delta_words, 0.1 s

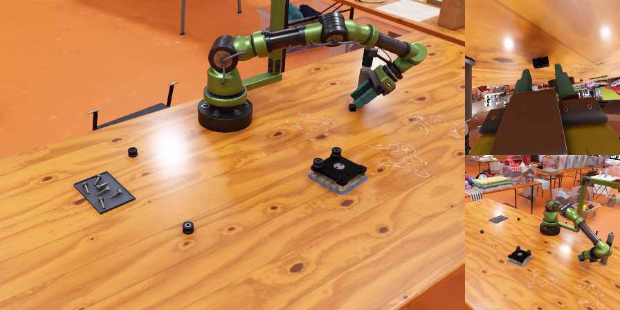R 406 779 1541, -70 71 0, -1 0 -100, 45. Camera 815, 1 54 84, 100 -1 0

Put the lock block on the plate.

R left 1 down 4 open 7
